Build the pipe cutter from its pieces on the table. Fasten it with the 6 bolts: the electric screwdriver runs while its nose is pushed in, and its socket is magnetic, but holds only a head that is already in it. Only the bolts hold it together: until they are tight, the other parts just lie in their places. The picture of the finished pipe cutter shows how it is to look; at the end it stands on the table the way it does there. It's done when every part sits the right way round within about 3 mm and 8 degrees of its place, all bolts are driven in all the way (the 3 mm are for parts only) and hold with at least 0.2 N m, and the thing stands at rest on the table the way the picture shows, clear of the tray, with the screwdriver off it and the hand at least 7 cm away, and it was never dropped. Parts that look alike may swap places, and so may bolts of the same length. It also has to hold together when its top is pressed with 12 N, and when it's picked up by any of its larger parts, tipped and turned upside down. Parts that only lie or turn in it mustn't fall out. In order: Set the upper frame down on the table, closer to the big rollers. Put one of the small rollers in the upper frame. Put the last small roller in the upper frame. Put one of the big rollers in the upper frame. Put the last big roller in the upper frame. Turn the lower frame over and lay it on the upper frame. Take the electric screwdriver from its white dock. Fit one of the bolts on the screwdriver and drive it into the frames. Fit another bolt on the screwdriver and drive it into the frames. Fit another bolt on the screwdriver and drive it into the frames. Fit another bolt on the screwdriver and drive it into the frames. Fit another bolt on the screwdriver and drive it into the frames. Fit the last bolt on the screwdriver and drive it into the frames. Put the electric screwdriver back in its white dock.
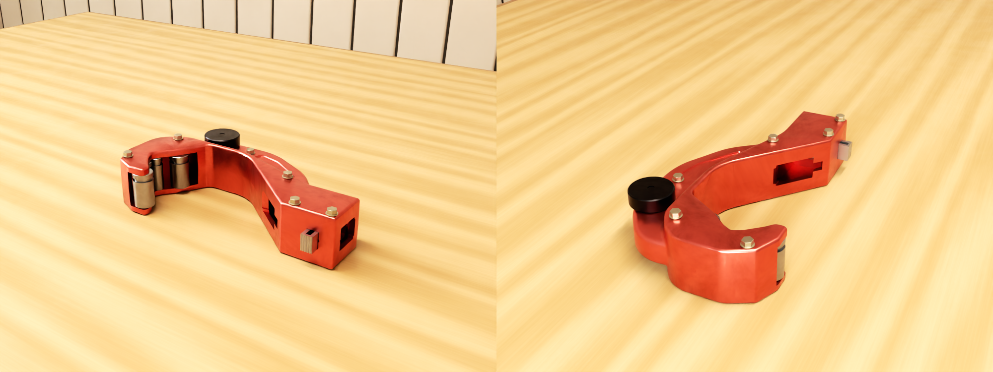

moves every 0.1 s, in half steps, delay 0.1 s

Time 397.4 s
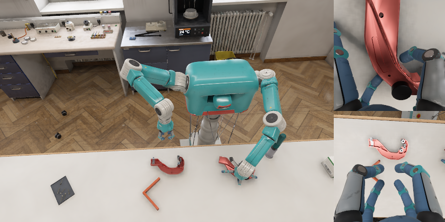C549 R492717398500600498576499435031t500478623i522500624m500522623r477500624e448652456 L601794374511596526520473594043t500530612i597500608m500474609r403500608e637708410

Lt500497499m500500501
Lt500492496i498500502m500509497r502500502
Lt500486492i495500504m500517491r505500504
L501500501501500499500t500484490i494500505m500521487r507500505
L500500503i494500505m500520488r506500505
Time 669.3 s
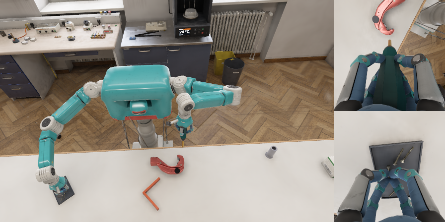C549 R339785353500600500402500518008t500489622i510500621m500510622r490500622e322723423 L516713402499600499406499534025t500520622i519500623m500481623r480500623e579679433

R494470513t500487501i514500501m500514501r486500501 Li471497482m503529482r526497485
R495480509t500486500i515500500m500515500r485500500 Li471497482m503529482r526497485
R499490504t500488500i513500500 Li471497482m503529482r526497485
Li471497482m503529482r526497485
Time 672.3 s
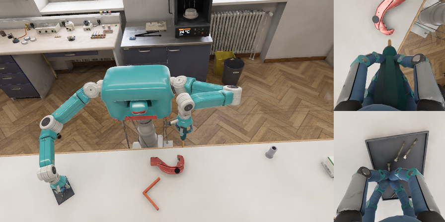C549 R337789355500600500403500522000t500493617i505500616m500506616r494500616e320725425 L516713402499600499406499534025t500520622i519500623m500481623r480500623e579679433

R499502501t500511494i484500490m500483490r515500491 Li471497482m503528482r527497484
Rt500490506i512500507m500511507r488500508 Li471497482m503528482r527497484
Li471497482m503528482r527497484
Rt500491504 Li471497482m503528482r527497484
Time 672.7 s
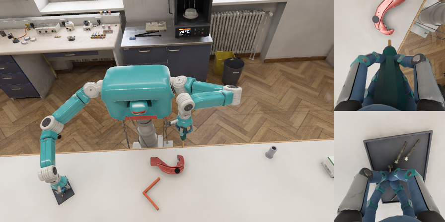C549 R337791356500600500402500522002t500492619i506500618m500507618r494500618e321726425 L516713402499600499406499534025t500520622i519500623m500481623r480500623e579679433

Ri510500505 Li471497482m503528482r527497484
Ri510500505 Li471497482m503528482r527497484
Ri511500505 Li471497482m503528482r527497484
Ri512500506 Li471497482m503528482r527497484
Rt500503500i508500505m500498500r503500500 Li471497482m503528482r527497484
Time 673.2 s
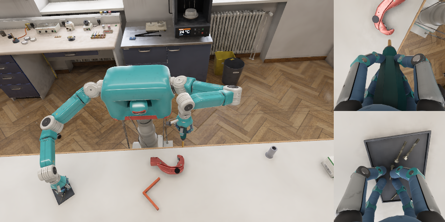C549 R337790356500600499402500522020t500483623i511500620m500517623r483500623e321725425 L516713402499600499406499534025t500520622i519500623m500481623r480500623e579679433

Rt500505500i502500503m500495500r506500500 Li471497482m503528482r527497484
R501500501t500505500i499500502 Li471497482m503528482r527497484
Rt500505500i494500500m500495500r506500500 Li471497482m503528482r527497484
Rt500505500i494500500m500495500r506500500 Li471497482m503528482r527497484
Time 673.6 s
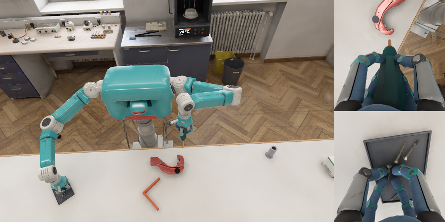C549 R337791356500600500402500522013t500487623i515500624m500514623r487500624e321725425 L516713402499600499406499534025t500520622i519500623m500481623r480500623e579679433

R499496501t500505500i494500500m500495500r506500500 Li471497482m503528482r527497484
Rt500505500i494500499m500495500r506500499 Li471497482m503528482r527497484
Rt500502500i498500499m500494500r506500499 Li471497482m503528482r527497484
Rt500500499m500494500r502500499 Li471497482m503528482r527497484
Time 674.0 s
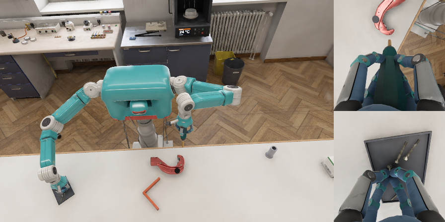C549 R337791355500600500402500522003t500492624i509500624m500509624r492500624e321725425 L516713402499600499406499534025t500520622i519500623m500481623r480500623e579679433

Rt500506497i491500496m500493496r509500495 Li471497482m503528482r527497484
Rt500508496i489500495m500491494r511500494 Li471497482m503528482r527497484
Ri489500495 Li471497482m503528482r527497484
Li471497482m503528482r527497484
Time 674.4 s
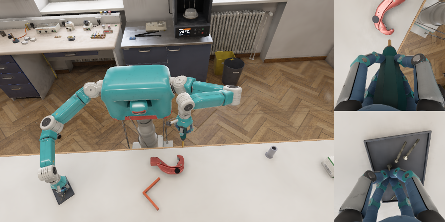C549 R337791355500600500402500522000t500493623i507500623m500507624r493500624e321725425 L516713402499600499406499534025t500520622i519500623m500481623r480500623e579679433

Li471497482m503528482r527497484
Li471497482m503528482r527497484
Li471497482m503528482r527497484
Li471497482m503528482r527497484
Li471497482m503528482r527497484
Li471497482m503528482r527497484
Li471497482m503528482r527497484
Li471497482m503528482r527497484
Li471497482m503528482r527497484
Li471497482m503528482r527497484
Li471497482m503528482r527497484
Li471497482m503528482r527497484
R501488501 Li471497482m503528482r527497484
R501476501 Li471497482m503528482r527497484
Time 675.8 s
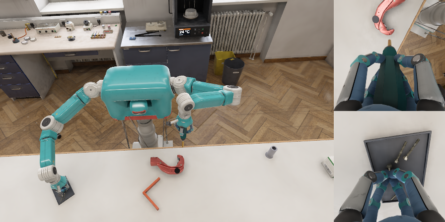C549 R337791355500600499402500522000t500494623i507500623m500507624r493500624e321725425 L516713402499600499406499534025t500520622i519500623m500481623r480500623e579679433

R501456501i490500495r511500494 Li471497482m503528482r527497484
R504440504t500508496i489500494m500490494r512500493 Li471497482m503528482r527497484
R513430506t500509495i488500493m500488493r514500492 Li471497482m503528482r527497484
R524430509500498497500i486500492m500487492r515500491 Li471497482m503528482r527497484
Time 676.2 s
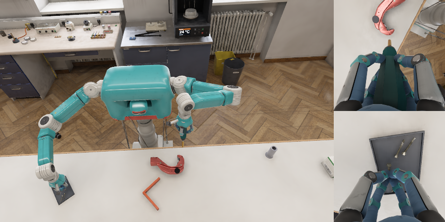C549 R338783356500600500402500522000t500494623i507500623m500507623r494500624e319722426 L516713402499600499406499534025t500520622i519500623m500481623r480500623e579679433

R545444513497494489500t500510494i485500491m500486491r516500490 Li471497482m503528482r527497484
R566460522493490478500t500511493i484500490m500485490r517500489 Li471497482m503528482r527497484
R579476529493486472500t500512493i483500489m500483489r518500488 Li471497482m503528482r527497484
R585486531492486473500t500512492i482500488m500482488r519500487e495522517 Li471497482m503528482r527497484
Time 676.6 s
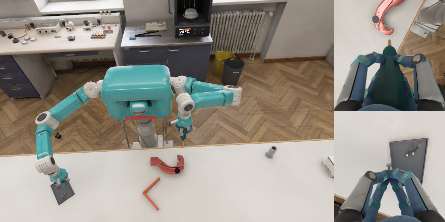C549 R348771358508600497402509518000t500494623i506500623m500506623r494500624e316718427 L516713401499600499406499534025t500520622i519500623m500481623r480500623e579679433

R589492530492488473500t500513492i481500487m500481487r521500486 Li471497482m503528482r527497484
R589494530492488473500t500514491i480500486m500480486r522500485 Li471497482m503528482r527497484
R588496531492488476500i479500485m500480485r522500484 Li471497482m503528482r527497484
R591494531490488475500 Li471497482m503528482r527497484
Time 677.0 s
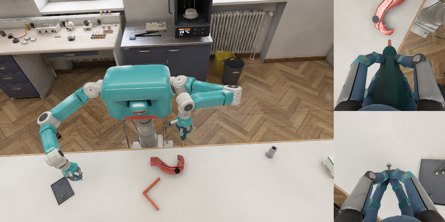C549 R367770365528596493404529507000t500494623i506500623m500506623r494500623e316723431 L516713402499600499406499534025t500520622i519500623m500481623r480500623e579679433

R592496532490488475500 Li471497482m503528482r527497484
R592496532487488475500 Li471497482m503528482r527497484
R592494532487488475500 Li471497482m503528483r527497484
R591492531487488475500 Li471497482m503528483r527497484
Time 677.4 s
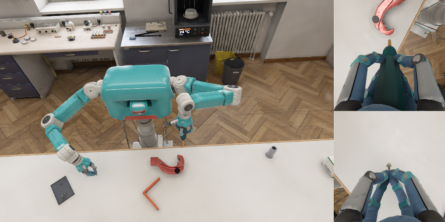C549 R388769371546588488411545496000t500494623i506500623m500506623r494500623e317729432 L516713402499600499406499534025t500520622i519500623m500481623r480500623e579679433

R588492531487490475500 Li471497482m503528483r527497484
R587494533487490475500 Li471497482m503528483r527497484
R589494533486490477500 Li471497482m503528483r527497484
R591496534486490477500 Li471497482m503528483r527497484
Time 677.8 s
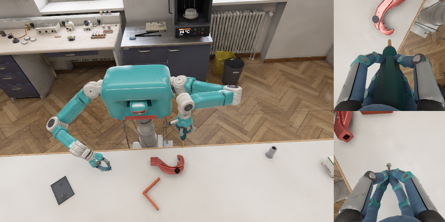C549 R408768377562577485422560484000t500494623i506500623m500506623r494500623e321738433 L516713402499600499406499534025t500520622i519500623m500481623r480500623e579679433

R591496534485492475500 Li471497482m503528483r527497484
R589496533483492477500 Li471497482m503528483r527497484
R591496531483492477500 Li471497482m503528483r527497484
R594496531483492477500 Li471497482m503528483r527497484
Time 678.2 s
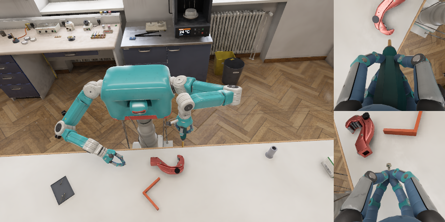C549 R428768384575563482434570471000t500494623i506500623m500506623r494500623e329748434 L516713402499600499406499534025t500520622i519500623m500481623r480500623e579679433

R592496532483494477500 Li471497482m503528483r527497484
R589496533483494477500 Li471497482m503528483r527497484
R591498531483494477500 Li471497482m503528483r527497484
R592498530483494477500 Li471497482m503528483r527497484
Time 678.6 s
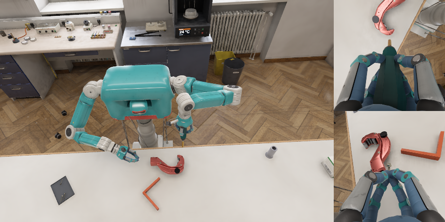C549 R448767391586546479449576459000t500494623i506500623m500506623r494500623e341759436 L516713402499600499406499534025t500520622i519500623m500481623r480500623e579679433

R594496531483496477500 Li471497482m503528483r527497484
R592496530480496477500r522500485 Li471497482m503528483r527497484
R589494530480496477500 Li471497482m503528483r527497484
R589494530482498478500 Li471497482m503528483r527497484
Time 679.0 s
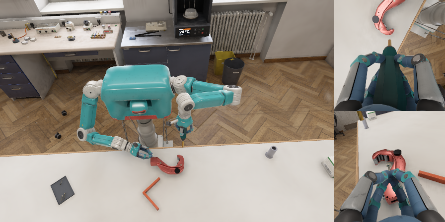C549 R469767397593528478464577447000t500494623i506500623m500506623r494500623e356768440 L516713402499600499406499534025t500520622i519500623m500481623r480500623e579679433

R591496531482498478500 Li471497482m503528483r527497484
R592498530480498477500 Li471497482m503528483r527497484
R589498521483500480500t500514491 Li471497482m503528483r527497484
R583498513488500484500 Li471497482m503528483r527497484
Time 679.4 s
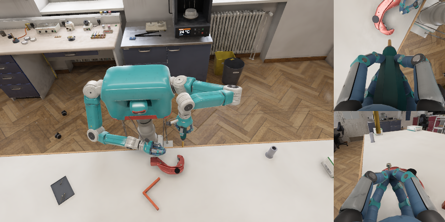C549 R489766403597508477479574436000t500494623i506500623m500506623r494500623e371772442 L516713402499600499406499534025t500520622i519500623m500481623r480500623e579679433

R578500506492500490500 Li471497482m503528483r527497484
R572502498 Li471497482m503528483r527497484
R559502494 Li471497482m503528483r527497484
R544500494 Li471497482m503528483r527497484
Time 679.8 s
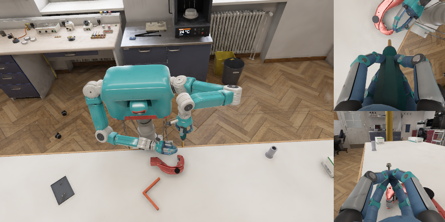C549 R506767404597499477484571431000t500494623i506500623m500506623r494500623e386770439 L516713402499600499406499534025t500520622i519500623m500481623r480500623e579679433

R525498496 Li471497481m503528482r527497483
Li471497481m503528482r527497483
R500498500 Li471497482m503528482r527497483
Li471497482m503528482r527497483
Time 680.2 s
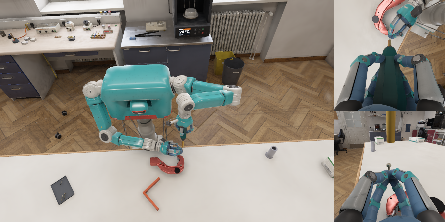C549 R513767403597499477484571431000t500494623i506500623m500506623r494500623e392768437 L516713402499600499406499534025t500520622i519500623m500481623r480500623e579679433

Li471497482m503528482r527497483
Li471497482m503528482r527497483
Li471497482m503528482r527497483
Li471497482m503528482r527497483
Li471497482m503528482r527497483
Li471497482m503528482r527497483
Li471497482m503528482r527497483
Li471497482m503528482r527497483
Li471497482m503528482r527497483
Li471497482m503528482r527497483
Li471497482m503528482r527497483
Li471497482m503528482r527497483
Li471497482m503528482r527497483
Li471497482m503528482r527497483
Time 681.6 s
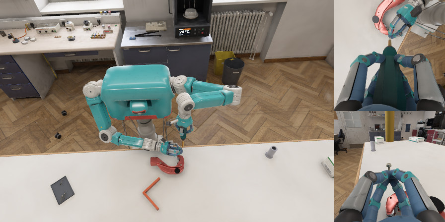C549 R513768403597499477484571431000t500494623i506500623m500506623r494500623e392768437 L516713402499600499406499534025t500520622i519500623m500481623r480500623e579679433

Li471497482m503528482r527497483
Li471497482m503528482r527497483
Li471497482m503528482r527497483
Li471497482m503528482r527497483
Li471497482m503528482r527497483
Li471497482m503528482r527497483
Li471497482m503528482r527497483
Li471497482m503528482r527497483
Li471497482m503528482r527497483
Li471497482m503528482r527497483
Li471497482m503528482r527497483
Li471497482m503528482r527497483
Li471497482m503528482r527497483
Li471497482m503528482r527497483
Li471497482m503528482r527497483
Li471497482m503528482r527497483
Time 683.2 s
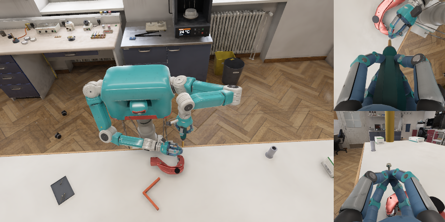C549 R513768403597499477484571431000t500494623i506500623m500506623r494500623e392768437 L516713402499600499406499534025t500520622i519500623m500481623r480500623e579679433

L500496503i471497482m503528482r527497483
L500504503i471497482m503528482r527497483
L500512506i471497482m503528482r527497483
L499518507i471497482m503528482r527497483
L499520507i471497482m503528482r527497483
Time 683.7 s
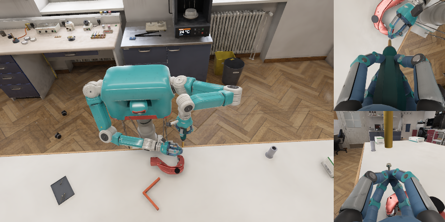C549 R513768403597499477484571431000t500494623i506500623m500506623r494500623e392768437 L516716402499600499406499534025t500520622i519500623m500481623r480500623e579679433

L499518504i471497482m503528482r527497483
L499514501i471497482m503528482r527497483
L500510500i471497482m503528482r527497483
R499494501 L500506500i471497482m503528482r527497483
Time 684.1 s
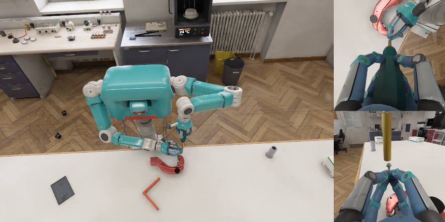C549 R513768403597499477484571431000t500494623i506500623m500506623r494500623e392768437 L516721402499600499406499534025t500520622i519500623m500481623r480500623e580682433

Li471497482m503528482r527497483
Li471497482m503528483r527497484
Li471497482m503528482r527497483
R501496501 Li471497482m503528482r527497483
Li471497482m503528482r527497483
Li471497482m503528483r527497484
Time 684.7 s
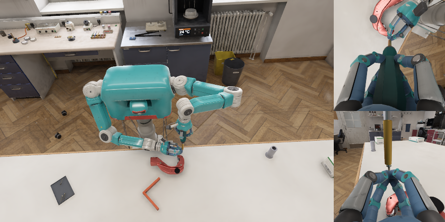C549 R513767403597499477484571431000t500494623i506500623m500506623r494500623e392768437 L516722402499600499406499534025t500520622i519500623m500481623r480500623e580682433

Li471497482m503528483r527497484
Li471497482m503528483r527497484
Li471497482m503528483r527497484
Li471497482m503528483r527497484
Li471497482m503528483r527497484
Li471497482m503528483r527497484
Li471497482m503528483r527497484
Li471497482m503528483r527497484
Li471497482m503528483r527497484
Li471497482m503528483r527497484
Li471497482m503528483r527497484
Li471497482m503528483r527497484
L500496500i471497482m503528483r527497484
L501498499500514500500i471497482m503528483r527497484
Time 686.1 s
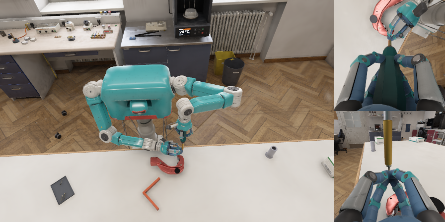C549 R513767403597499477484571431000t500495623i506500623m500506623r494500623e392768437 L516722402499600499406499534025t500520622i519500623m500481623r480500623e580682433

L500498500500544500500i471497482m503528483r527497484
Rm500480486 L499496501500566500500i471497482m503528482r527497484
L500496503500572500500i471497482m503528482r527497484
L500496503500574500500i471497482m503528482r527497483
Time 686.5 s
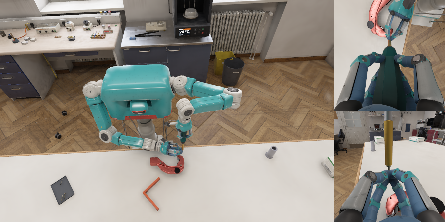C549 R513767403597500477484571431000t500495623i506500623m500506623r494500623e392768437 L516722402498600499423499564025t500520622i519500623m500481623r480500623e580684433

L500496503499574501500i471497483m503528483r527497484
L499496501499574501500i471497482m503528483r527497484
L499494501500574500500i471497482m503528483r527497484e500506497
L499494501500574500500i471497482m503528483r527497484
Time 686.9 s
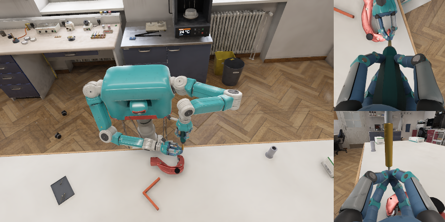C549 R513767403597499477484571431000t500495623i506500623m500506623r494500623e392768437 L516723402498600500469500595025t500520622i519500623m500481623r480500623e580687432

L499494501500574500500i471497482m503528483r527497484
L499494501500574500500i471497482m503528483r527497484
L500494503500574500500i471497482m503528483r527497484e500490503
L499494501500560500500i471497482m503528483r527497484
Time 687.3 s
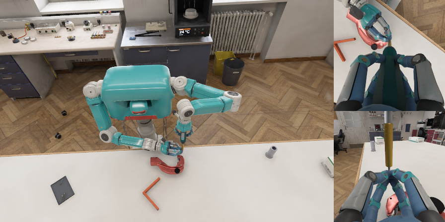C549 R513767403597499477484571432000t500495623i506500623m500506623r494500623e392768438 L516723402498600501524499597025t500520622i519500623m500481623r480500623e580689431

L499496501499532499500i471497482m503528483r527497484
Li471497482m503528483r527497484
Li471497482m503528483r527497484
Li471497482m503528483r527497484
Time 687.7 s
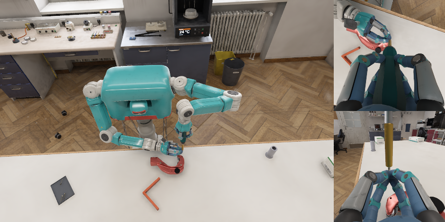C549 R513767403597500477484571432000t500495623i506500623m500506623r494500623e392769438 L516723402499600501543500590025t500520622i519500623m500481623r480500623e580687431

Li471497482m503528483r527497484
Li471497482m503528483r527497484
Li471497482m503528483r527497484
Li471497482m503528483r527497484
Li471497482m503528483r527497484
Li471497482m503528483r527497484
Li471497482m503528483r527497484
Li471497482m503528483r527497484
Li471497482m503528483r527497484
Li471497482m503528483r527497484
Li471497482m503528483r527497484
Li471497482m503528483r527497484
Li471497481m503528482r527497484
Li471497481m503528482r527497484
Li471497482m503528483r527497484
Li471497482m503528482r527497484
Li471497482m503528482r527497484
Li471497482m503528482r527497484
Li471497482m503528482r527497484
Li471497482m503528482r527497484
Li471497482m503528482r527497484
Li471497482m503528483r527497484
Li471497482m503528483r527497484
Li471497482m503528482r527497484
Li471497482m503528482r527497484
Lt501482491i471497482m503528482r527497484
Li471497482m503528482r527497484
R499498501 Li471497482m503528483r527497484
Rt500511493i484500489m500484489r518500488 Li471497482m503528483r527497484
R499496501t500501497i496500495m500496495r505500495 Li471497482m503528483r527497484
Rt500491500i508500500m500508500r492500499 Li471497482m503528483r527497484
Rt500489501i510500501m500510501r489500500 Li471497482m503528483r527497484
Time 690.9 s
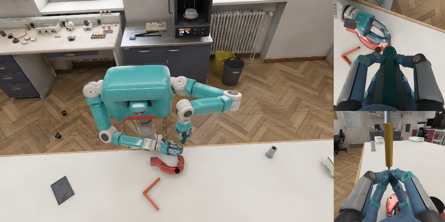C549 R513767403597499477484571432000t500494622i506500623m500506623r494500623e392769438 L516723402499600501543500590025t500520622i519500623m500481623r480500623e580687431

Li471497482m503528483r527497484
Ri506500501m500506501 Li471497482m503528483r527497484
Li471497482m503528483r527497484
Li471497482m503528483r527497484
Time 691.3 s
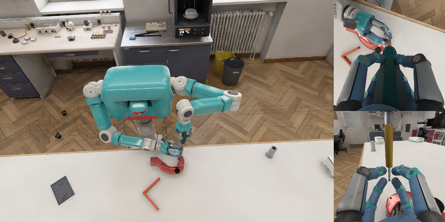C549 R513767403597499477484571431019t500484623i515500623m500515623r484500623e392769438 L516723402499600501543500590025t500520622i519500623m500481623r480500623e580688431

R489496503 Li471497482m503528483r527497484
R475494507 Li471497482m503528483r527497484
R455498505500500506500 Li471497482m503528483r527497484
R438502503504500514500t500501500i499500500m500499500r501500500 Li471497482m503528483r527497484
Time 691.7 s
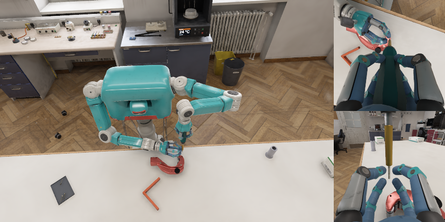C549 R510767403597499477484571431020t500483623i517500623m500517623r483500623e390770439 L516723402499600501543500590025t500520622i519500623m500481623r480500623e580688431

R425508494507500531500e447514520 Li471497482m503528483r527497484
R416512483509498546500t500502500r502500500 Li471497482m503528483r527497484
R414514476511500553500i499500500m500499500 L500502500i471497482m503528483r527497484
R420514476513500555500i499500500m500499500 L500514500i471497482m503528483r527497484
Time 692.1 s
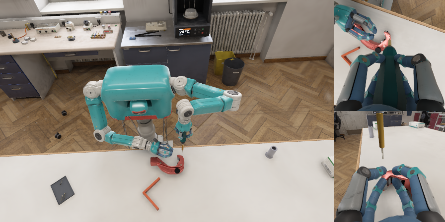C549 R494770401595522478469569435018t500484623i516500623m500516623r484500623e379772442 L516723402498600501543500590025t500520622i519500623m500481623r480500623e580687431

R432514479512500546500 L500522500i471497482m503528483r527497484e504506504
R450514484509500535500 L499526499i471497482m503528483r527497484
R470518492505500521500 L500524497i471497482m503528483r527497484
R486522498 L499522499i471497482m503528483r527497484
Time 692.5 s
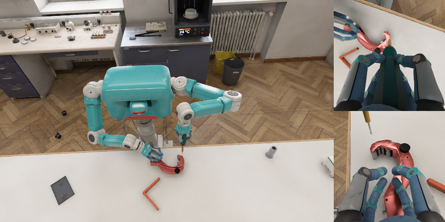C549 R479774397582554480447560440017t500485623i515500623m500515623r485500623e372768434 L516729401499600501543500590025t500520622i519500623m500481623r480500623e580689431

R496522502 L500514500i471497482m503528483r527497484
R500518503499498501500 Li471497482m503528483r527497484
R500508503 Li471497482m503528483r527497484
R499504501500500500500 Li471497482m503528483r527497484
